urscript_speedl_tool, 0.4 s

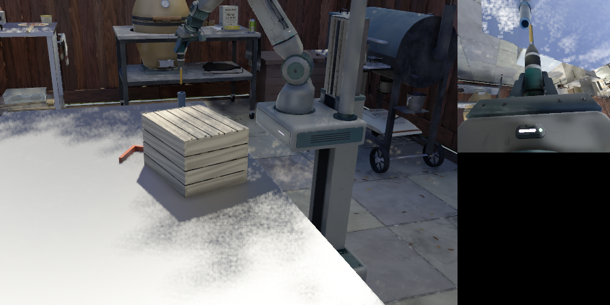R -220 353 2141, -44 82 37, -65 -1 -76, 34. Base. Camera 662, 1 37 93, 100 -2 0

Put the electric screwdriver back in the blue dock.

speedl(in_tool([0.000, -0.038, 0.063, 0.02, 0.01, 0.03]), a=5)
rq_move(255)
set_base([0.000, 0.000, 0.000])
